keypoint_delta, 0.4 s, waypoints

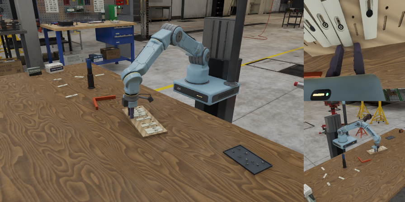R -96 526 1027, -3 100 1, 38 2 -92, 24. Base. Camera 551, 0 40 92, 100 0 0

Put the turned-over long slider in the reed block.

R494499497507500487495500515 B500500500
